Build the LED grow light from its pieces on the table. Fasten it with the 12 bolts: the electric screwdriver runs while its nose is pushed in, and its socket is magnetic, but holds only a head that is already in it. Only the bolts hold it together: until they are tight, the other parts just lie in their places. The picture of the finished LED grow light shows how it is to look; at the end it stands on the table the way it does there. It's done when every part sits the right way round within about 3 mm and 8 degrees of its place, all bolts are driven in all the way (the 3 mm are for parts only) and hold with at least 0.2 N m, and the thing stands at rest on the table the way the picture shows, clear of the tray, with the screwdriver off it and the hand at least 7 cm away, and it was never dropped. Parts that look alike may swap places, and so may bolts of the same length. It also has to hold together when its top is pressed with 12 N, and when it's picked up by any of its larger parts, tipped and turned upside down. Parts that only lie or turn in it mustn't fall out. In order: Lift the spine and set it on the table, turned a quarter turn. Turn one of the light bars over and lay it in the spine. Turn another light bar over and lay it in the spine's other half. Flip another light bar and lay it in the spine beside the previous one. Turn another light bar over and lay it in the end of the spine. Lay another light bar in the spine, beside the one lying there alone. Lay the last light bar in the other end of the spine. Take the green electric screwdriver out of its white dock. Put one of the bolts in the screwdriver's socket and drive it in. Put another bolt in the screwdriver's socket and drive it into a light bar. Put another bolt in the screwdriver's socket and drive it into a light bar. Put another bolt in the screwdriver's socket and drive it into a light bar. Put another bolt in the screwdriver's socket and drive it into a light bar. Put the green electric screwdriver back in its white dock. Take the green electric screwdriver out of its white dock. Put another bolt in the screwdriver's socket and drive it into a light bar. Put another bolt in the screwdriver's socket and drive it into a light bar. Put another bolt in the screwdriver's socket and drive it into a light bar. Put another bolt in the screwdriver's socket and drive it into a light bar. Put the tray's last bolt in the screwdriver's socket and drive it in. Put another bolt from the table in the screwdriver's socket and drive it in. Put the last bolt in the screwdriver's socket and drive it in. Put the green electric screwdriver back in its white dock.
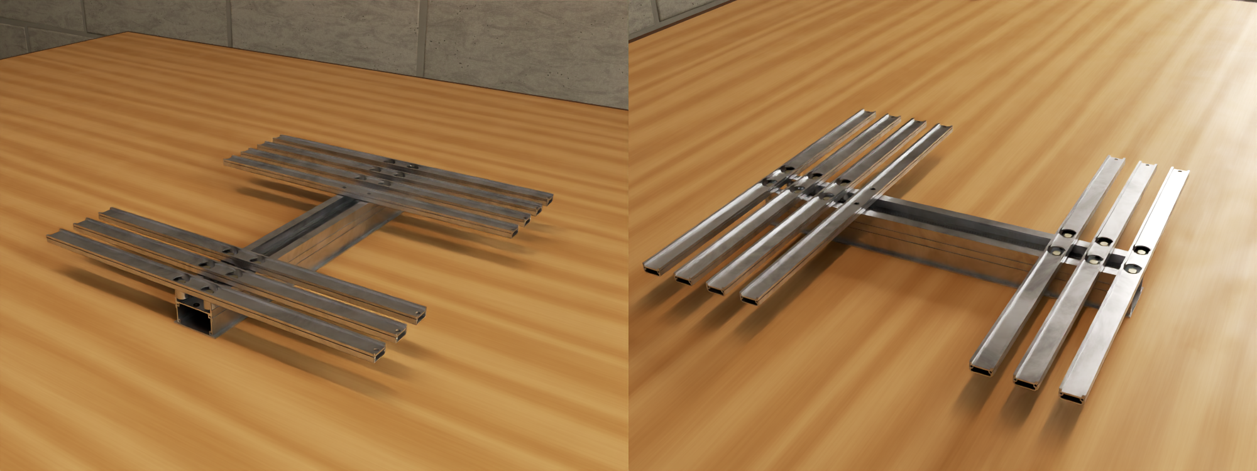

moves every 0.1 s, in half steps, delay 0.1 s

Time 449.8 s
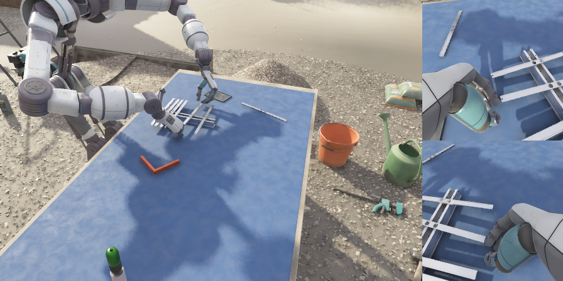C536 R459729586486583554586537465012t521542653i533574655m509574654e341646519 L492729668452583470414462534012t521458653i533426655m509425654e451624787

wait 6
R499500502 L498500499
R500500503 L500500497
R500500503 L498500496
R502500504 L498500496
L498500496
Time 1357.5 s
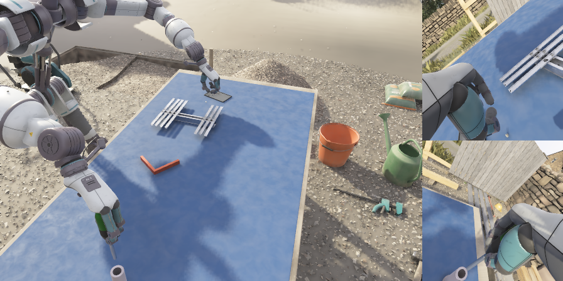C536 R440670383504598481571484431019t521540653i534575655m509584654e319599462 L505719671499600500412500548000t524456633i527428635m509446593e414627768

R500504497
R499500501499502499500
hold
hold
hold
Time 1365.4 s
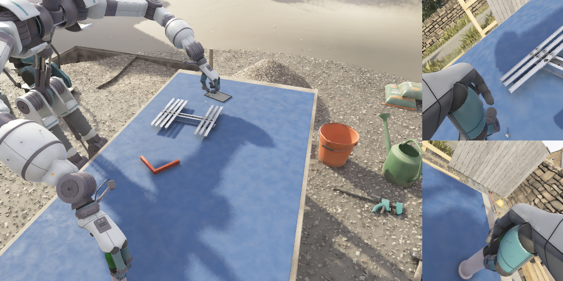C536 R440706383504598480570483430029t522535653i534579655m509588654e328611464 L505719671500600500412500548000t524456633i527428635m509446593e414627769

Rt499496499i499506499m500503500
Rt499495500i499509499
Rt499495500i500506500m500501500
Rt500496501i500504501m500503501
Rt500496501i500503501
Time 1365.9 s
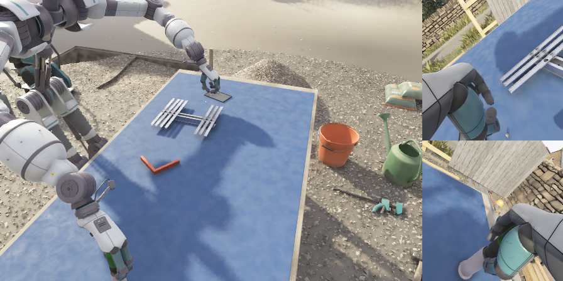C536 R440706383504598480570483430041t521528653i534588655m509592655e328611464 L505719671500600500412500548000t524456633i527428635m509446593e414627769

R500500500501500499500t500496500i500503500m500504500
R499498499504498496500t500497500i500503500
R496492496507498493500m500501500
R493480493510498490500t500496500i500504500m500503500
R493466493512498490500t500497500i500503500m500502500
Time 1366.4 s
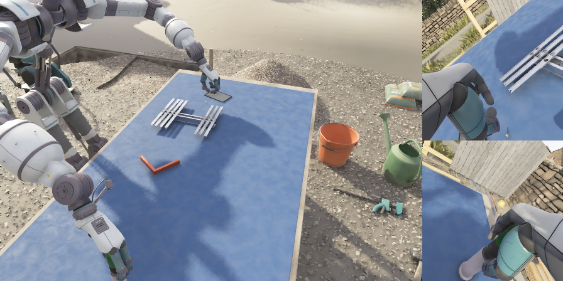C536 R440705383508598484570483430049t521524653i534592655m509595654e326611464 L505719671500600500412500548000t524456633i527428635m509446593e414627769

R496450496t500497500i500503500m500502500
R499438499504498496500m500499500
R501432501
R500430500501500501500t500498500i500501500e482472496
R501428501503500503500
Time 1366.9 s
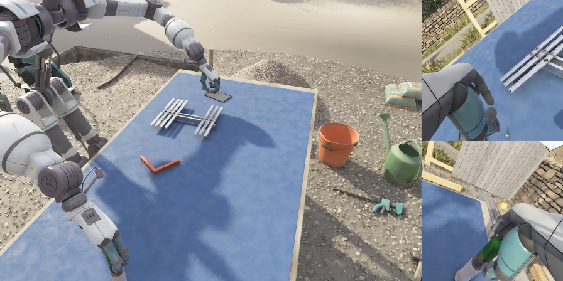C536 R439688382511599488570484430054t521521653i534595655m509595654e320606462 L505719671500600500412500548000t524456633i527428635m509446593e414627769

R503430500506500506500t500498500i500502500m500502500
R506430500512500511500t500497500i500503500m500503500
R507438498516500518500t500498500i500502500m500502500
R507456498515500517500t500498500i500502500m500502500
R504472498512500511500
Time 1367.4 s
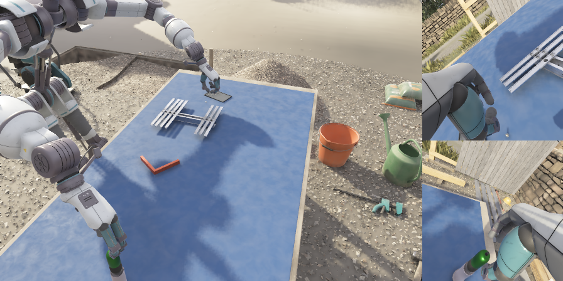C536 R440673383501600499571498430060t521518653i534598655m509598654e325602463 L505719671500600500412500548000t524456633i527428635m509446593e414628769

R501490499
hold
hold
hold
hold
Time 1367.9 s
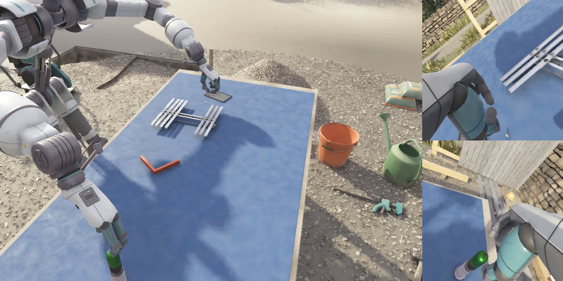C536 R440672382500600500571500430061t521517653i534599655m509599654e327601464 L505719671500600500412500548000t524456633i527428635m509446593e414628769

hold
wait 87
R499504499499500499500e497494500
R499512499496500496500
R497524497494500492500
R498542496493500490500t501501500
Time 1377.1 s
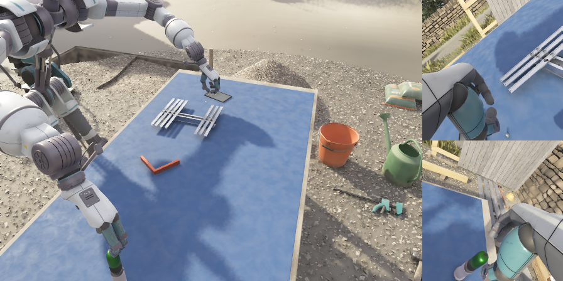C536 R440674382503600498571497430061t521517653i534599655m509599654e326601463 L505719671500600500412500548000t524456633i527428635m509446593e414627769

R497556494491500489500i500499500m500499500
R497566497494500489500
R496570499495500490500
R499570499t500506500i500497500m500498500e509522503
R499566501t501512499i500494499m500495499
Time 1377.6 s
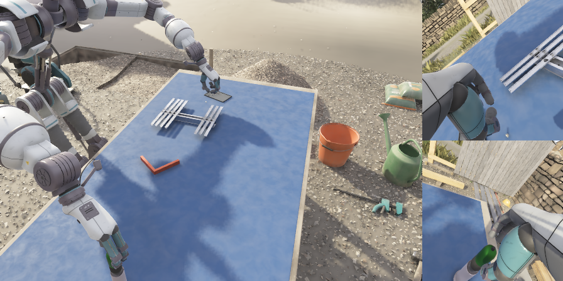C536 R440691381510599493570488430058t522519653i534597655m509598654e323608463 L505719671500600500412500548000t524456633i527428635m509446593e414627769

R502560504t501521497i499490499m499490498
R499556504t500512498i499493499m500493499
R500544500t499491501i500503500m500502501
R501532499t499486502i501505501
R500526500t500487502
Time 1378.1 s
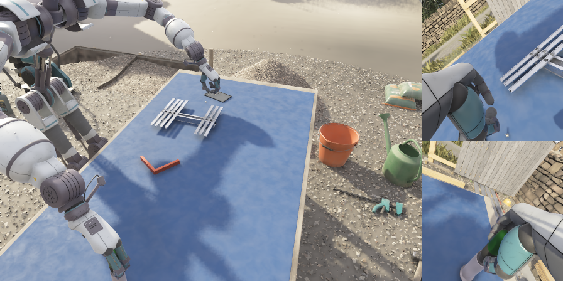C536 R440702381510599493570488430044t521528653i533592654m509592654e327613464 L505719671500600500412500548000t524456633i527428635m509446593e414627769

R501514501t500496500
R500506500
R500504500t500502500
Rt500501500
hold
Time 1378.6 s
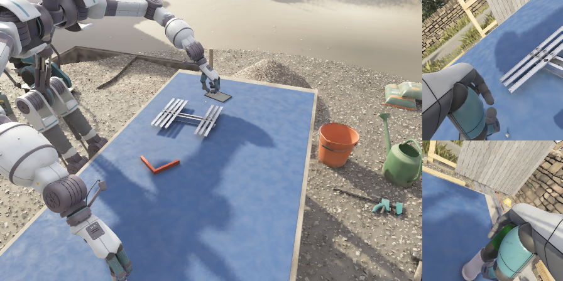C536 R440705382510599493570488430052t521521653i534594655m509594654e328614464 L505719671500600500412500548000t524456633i527428635m509446593e414627769

hold
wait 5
R500502500
hold
R500504500
hold
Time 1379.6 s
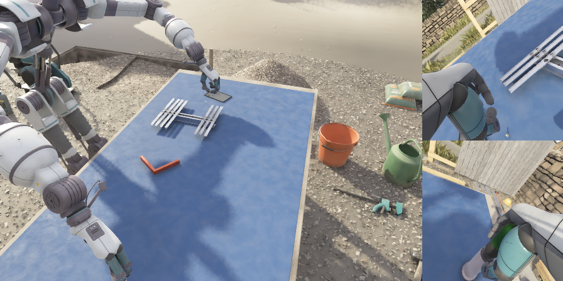C536 R440706382511599493570488430052t522522653i534594655m509594654e328614464 L505719671500600500412500548000t524456633i527428635m509446593e414627769

R500504500
R500502500
R500504500
R500504500
R500504500
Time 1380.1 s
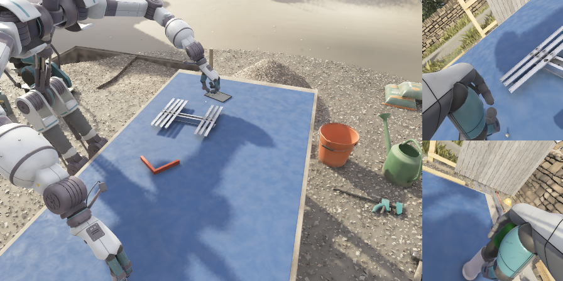C536 R440707382510599493570488430052t522522653i534594655m509594654e328614464 L505719671500600500412500548000t524456633i527428635m509446593e414627769

R500504500
hold
R499504501
R499504501
R500506500
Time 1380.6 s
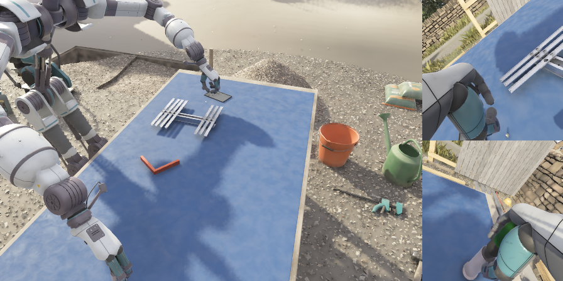C536 R440707382511599493570487430052t522522653i534594655m509594654e328615464 L505719671500600500412500548000t524456633i527428635m509446593e414627769

R499506499
R500500500
hold
hold
hold
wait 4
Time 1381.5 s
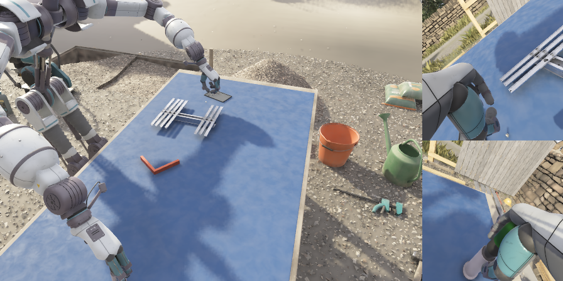C536 R440707382510599493570488430052t522522653i534594655m509594654e328615464 L505719671500600500412500548000t524456633i527428635m509446593e414627769

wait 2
Rt500503500i500496500m500497500
Rt500506500i500493500m500494500
Rt500509500i500491500m500491500
Rt500511500i500490500m500490500
Rt500511500i500489500m500489500
Rt500506500i500494500m500495500
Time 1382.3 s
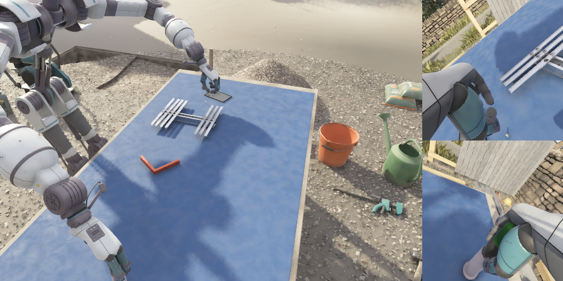C536 R440707382510599493570488430026t522533654i534580655m509580655e328615464 L505719671500600500412500548000t524456633i527428635m509446593e414627769

Rt500497500m500495500
R500504497t501510497i499493498m500496498
Rt502524493i498487496m499490496
Rt503535488i497482494m499486493
Rt503533489
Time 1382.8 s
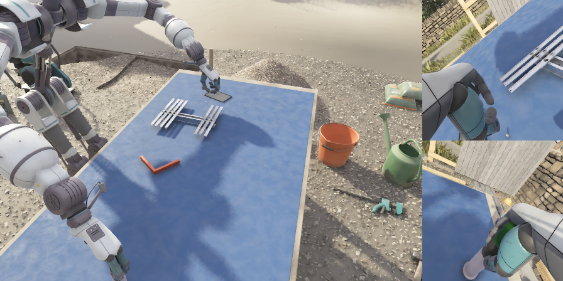C536 R440707382510599493570488430022t522536653i534578655m509577653e328615464 L505719671500600500412500548000t524456633i527428635m509446593e414627769

Ri497482494m499486494
Rt503530490m499487495
Rt503528490i497483494m500488495
Rt502527491i498484495m500489496
Rt502525492i498485495m500490496
Rt502524492i498486495
Rt502523493i497486496m500491496
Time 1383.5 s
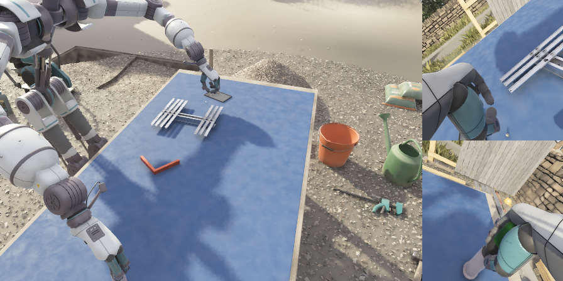C536 R440707382510599493570488430022t522535653i535578655m509577654e328615464 L505719671500600500412500548000t524456633i527428635m509446593e414627769

Ri497487496
Rt502522494
hold
Rm499492497
hold
Rt501521494i498487496
hold
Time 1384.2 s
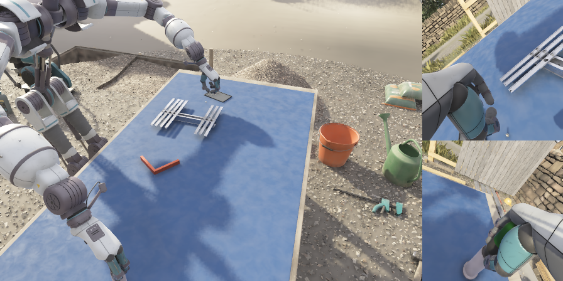C536 R440707382510599493570488430022t522535653i534578655m509577654e328615464 L505719671500600500412500548000t524456633i527428635m509446593e414627769

hold
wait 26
R500500500
R500496497m500493497
R500488497
R499478499
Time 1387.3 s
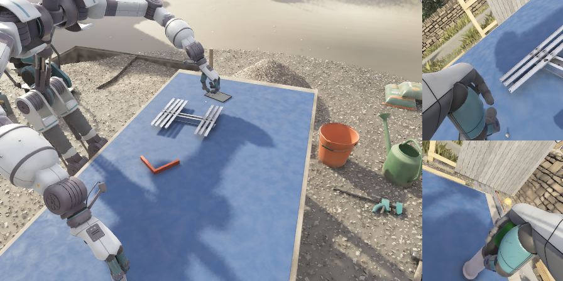C536 R440706382510599493570488430022t521535653i534578655m509577654e328614464 L505719671500600500412500548000t524456633i527428635m509446593e414627769

R501462499
R501448499
R503436500
R500432500
R501426499e484470496
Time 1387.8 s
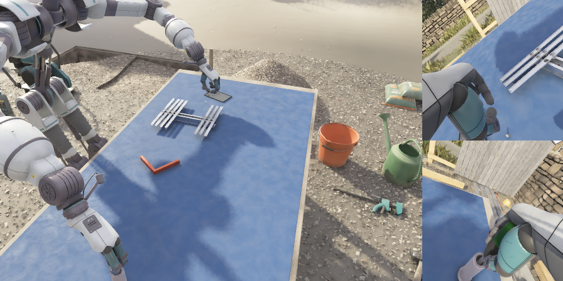C536 R440694381511599493570487430022t521535653i534578655m509577654e324610463 L505719671500600500412500548000t524456633i527428635m509446593e414627769

R500426497
R502426504
R499434513500498503500
R501440531500496503500
R498450548501494501500
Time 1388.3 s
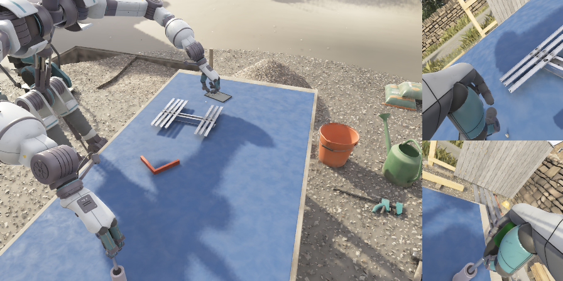C536 R440676385510599493572488431022t521535653i534578655m509577654e319603462 L505719671500600500412500548000t524456633i527428635m509446593e414627769

R498462572503490503500e456478494
R494472588503488506500
R493478603503486506500t503521494
R493478609504486504500
R492482611506484506500
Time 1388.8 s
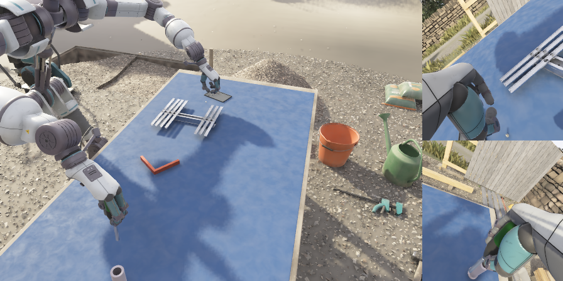C536 R439670405507600495578491438022t521535653i534578655m509577654e306600461 L505719671500600500412500548000t524456633i527428635m509446593e414628769

R493484612504484507500e466492501
R496482612504484507500
R497482610504484507500
R494490610504484507500
R497484610504484504500
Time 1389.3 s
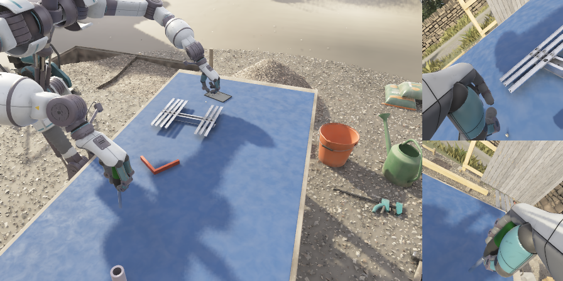C536 R437666433503600497586496449022t521535653i534578655m509577654e299600461 L505719671499600500412500548000t524456633i527428635m509446593e414627768

R497482610504484504500
R496484612504484504500e494492500
R496484612504482504500i497487495
R494484613503482503500
R493484612501480501500
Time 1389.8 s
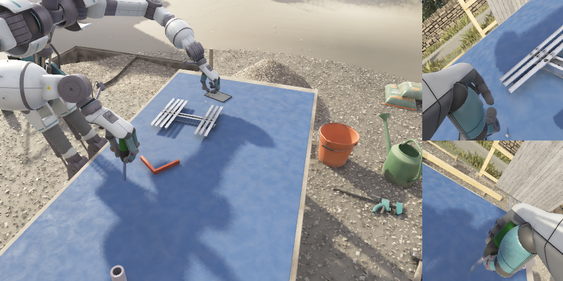C536 R435662464501600499593499463022t521535653i534578655m509577654e296599461 L505719671500600500412500548000t524456633i527428635m509446593e414627768

R492484611501480501500t503522493i498486495
R492484611501480501500t504523493i497485495m500492497
R493486612501480501500t504524493e510490498
R494484613503480500500m500491497
R496480612503480500500
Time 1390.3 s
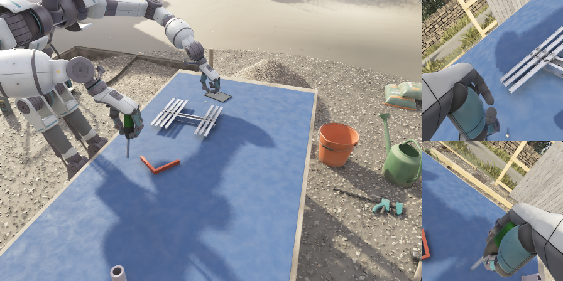C536 R433658491501600499598499480022t521535653i533578655m509577654e297598461 L505719671499600500412500548000t524456633i527428635m509446593e414628769

R494478610501480501500
R494484605501480501500m500492497e528484499
R494488591501484501500
R495486575501486501500i498485495
R497488552503490500500t503523493
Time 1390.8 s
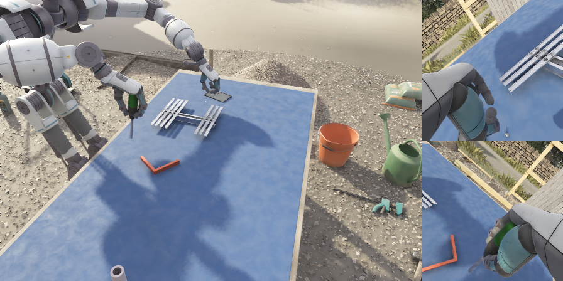C536 R432654515500600499600500494022t522535653i534578655m509577654e303595461 L505719671500600500412500548000t524456633i527428635m509446593e414628769

R498494534503494500500
R499498516
R500496506500498500500
hold
hold
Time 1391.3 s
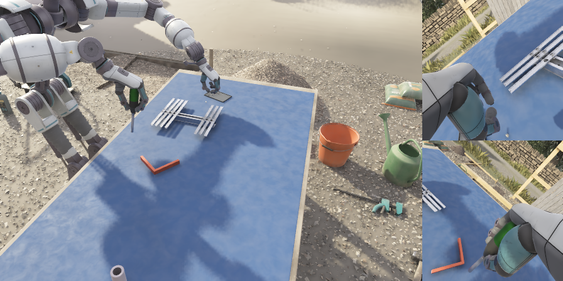C536 R432654518500600499600500497022t522535653i534578655m509577654e305595461 L505719671500600500412500548000t524456633i527428635m509446593e414628769

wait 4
B500501500
B500504500
B500510500
B500516500
B500522500
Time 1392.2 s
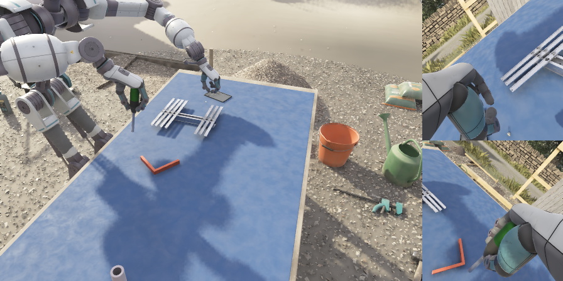C536 R433654520501600500600499497022t522535653i534578655m509577654e306595465 L506719674500600500412500548000t524456633i527428635m509446593e415628772

B499527500
B499531499
B499534499
R499498501 B500536499
B500538500
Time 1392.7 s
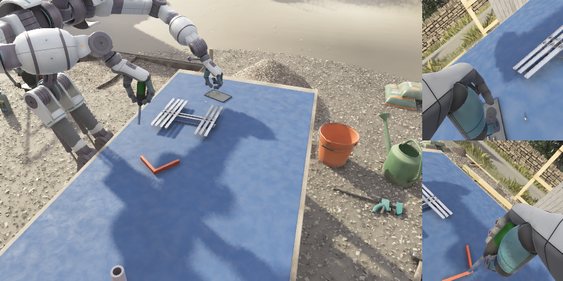C536 R437654537501600500600499496022t522535653i534578655m509577654e310595480 L511719691500600500412500548000t524456633i527428635m509446593e419628787

B499539500
B499539500
B499538499
B500535499
B500532499
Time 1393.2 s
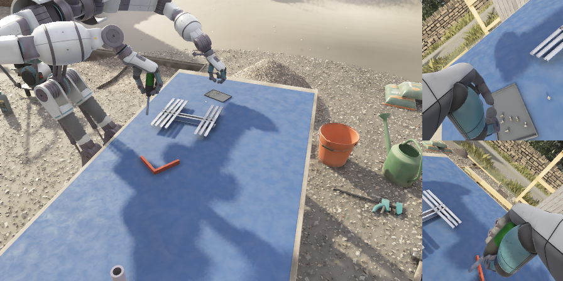C536 R442654554500600499600500496022t522535653i534578655m509577654e315595498 L516719707500600500413500549000t524456633i527428635m509446593e425628805

B500528500
B499524500
B499519500
B500514500
B500508500
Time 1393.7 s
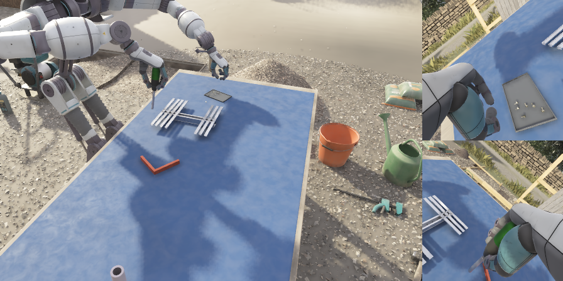C536 R446654565500600499600500496022t522535653i534578655m509577654e318595509 L520719718500600500413500549000t524456633i527428635m509446593e428628816

Rm500493497
hold
hold
hold
Rm499492497
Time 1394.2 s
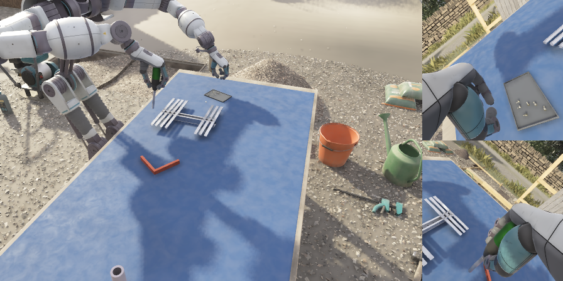C536 R446654565500600500600500496022t522535653i534578655m509577654e318595510 L520719718500600500413500549000t524456633i527428635m509446593e429628817

hold
hold
hold
hold
hold
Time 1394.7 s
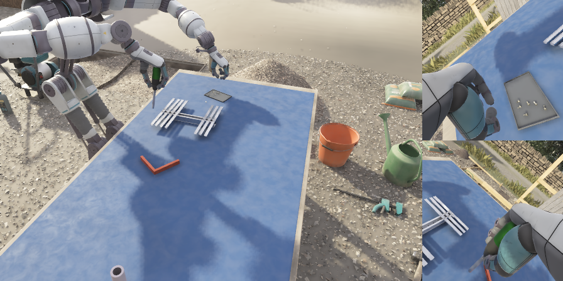C536 R446654565500600500600500496022t521535653i534578655m509577654e319595510 L520719719500600500413500549000t524456633i527428635m509446593e429628817

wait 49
Rm500493497
hold
hold
hold
hold
hold
hold
hold
hold
hold
hold
hold
hold
hold
hold
hold
hold
hold
hold
Ri497484495
hold
hold
Ri497485495
hold
Rm500493498
hold
R504498507500498500500 L499500499500496500500
R510498515501494499500t503522493 L497500497500490500500
R525500529501486499500 L494500497500478500500
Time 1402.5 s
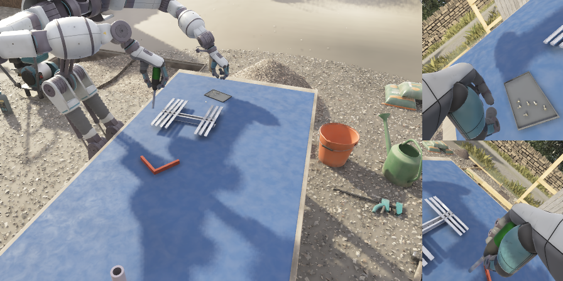C536 R446654566500600500600500497022t521535653i534578655m509577654e320595510 L520719718500600500412500547000t524456633i527428635m509446593e429628817

R538500541501478496500m500494497 L493500496500468500500t500501500i500499500
R553502558501472496500t503522494 L490500493501456499500
R560504570503466494500m500494498e574486509 L488500489501446499500t500501500
R569504579504462493500 L487500488501438499500t500501500
R572504581504460493500 L487498488501436499500
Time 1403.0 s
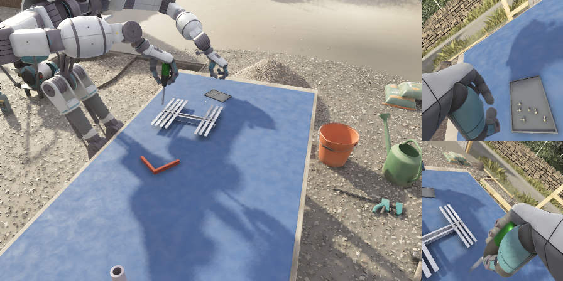C536 R460655582504600502597495523022t521535653i534578655m509577654e336592512 L517718717500600499400500508000t524457633i527427635m509446593e430633814

R572506581504460493500e595492521 L484502488503436500500e533530459
R573504580504460493500 L486500489504436498500
R573502580505460491500t503521494i498486496 L486500489504436498500
R573502583505460491500e596508532 L485498486503436500500
R573504583504460493500 L485500486504436501500e538530437
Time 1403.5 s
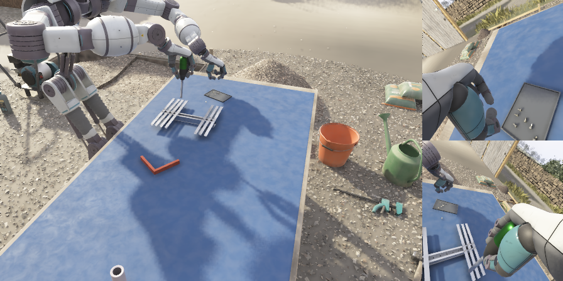C536 R478656603508599507583489555022t521535653i534578655m509577654e361592518 L514718714501600500412501453000t524457633i527427635m509446593e437641803

R572504581504460493500t503520494i497486495m500494498 L484502488504436501500
R566496573504464493500m500495498 L488496489503436500500
R551508562503470494500t503519495i497487496 L483508489504436501500
R540502545503478494500 L484510488504436501500e526538431
R528498532503484497500 L485516486504436501500
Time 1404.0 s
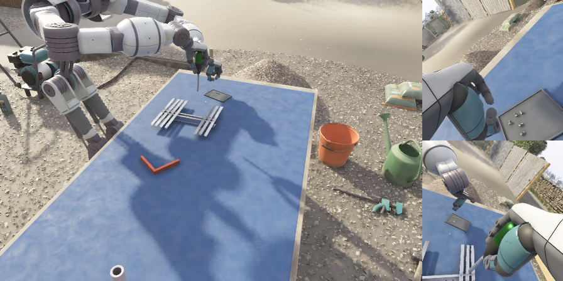C536 R494657620510599512563485576022t521535653i533578655m509577654e381598528 L510719711501600501450502414000t524457633i527427635m509446593e444650788

R513498515501492499500 L484528488504436501500e526520434
L484536488504436501500e536492438
R500496500501500499500 L487536490503436500500e539474444
R500498500501500499500 L487538490501438501500e532480448
L487536490501446501500e523492455
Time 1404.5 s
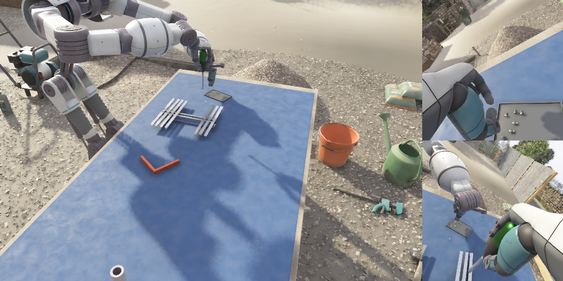C536 R496657622510599513560484579022t521535653i533578655m509577654e384599530 L506728709501600503502503400000t524457633i527427635m509446593e451650774

L491530492501456501500e514500464
L493522496501470501500e509500476
R497498500 L494514497499480501500
R497498500 Le504496493
hold
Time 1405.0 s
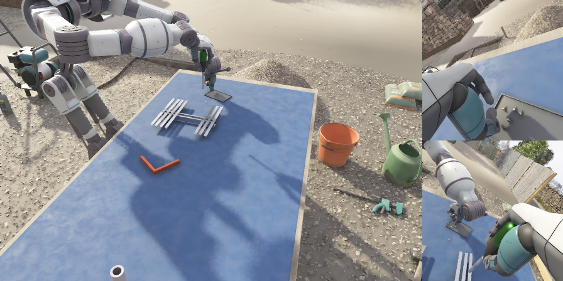C536 R496657622510599513560483579022t521535653i533578655m509577654e383599530 L505733708499600503527503404000t524457633i527427635m509446593e453650769

hold
hold
Rt502519495
L500500500
hold
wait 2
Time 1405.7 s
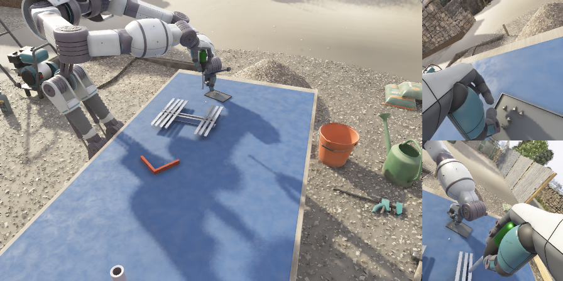C536 R495657622510599513560483579022t521535653i533578655m509577654e383599530 L505733708499600503527503404000t524457633i527427635m509446593e453650769

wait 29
Ri498487496
hold
hold
hold
hold
hold
hold
hold
hold
hold
hold
hold
hold
hold
hold
hold
Rt502518495
hold
hold
Rt502519495
hold
hold
hold
hold
hold
hold
Rt503526492i498484494m500492497
Rt504530490i497481493m500490496
hold
Rt504531489
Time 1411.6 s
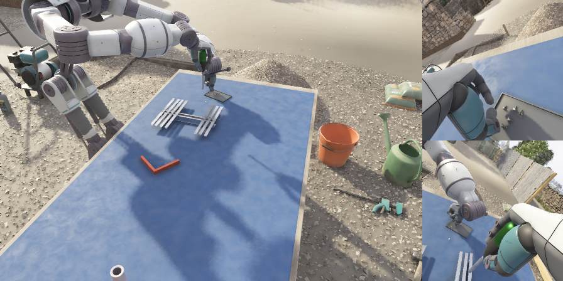C536 R495657622510599513560483579021t521536653i534577655m509577654e383599530 L505733708499600503527503404000t524457633i527427635m509446593e453650769

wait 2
Rt504530490m499489496
Rm499490496
Rt504529490
Ri497482494
Rt504528491
Rm500491496
hold
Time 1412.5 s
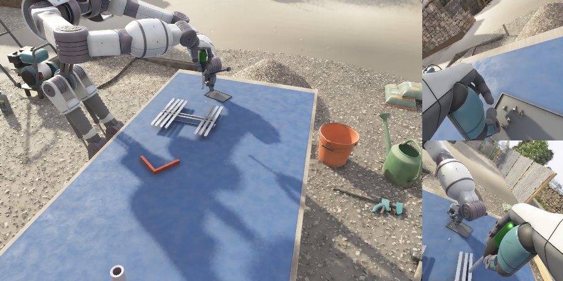C536 R495657622510599513560483579021t521535653i533578655m508577654e383599530 L505733708499600503527503404000t524457633i527427635m509446593e453650769

Ri498483494
Rt504527491
Ri497483494
hold
hold
hold
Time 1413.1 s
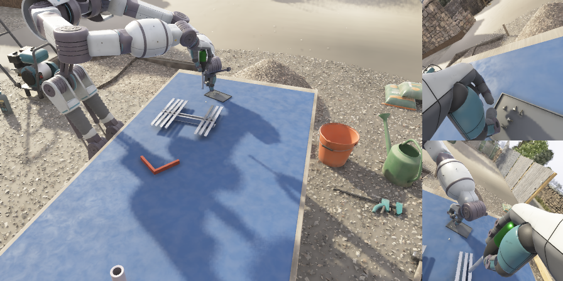C536 R495657622510599513560483579021t521535653i534577655m509577654e383599530 L505733708499600503527503404000t524457633i527427635m509446593e453650769

hold
hold
hold
Rt504528491
hold
hold
hold
hold
hold
hold
hold
hold
Rt505527491
hold
hold
Rt504528491
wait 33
L503502500
L506504503500502500500
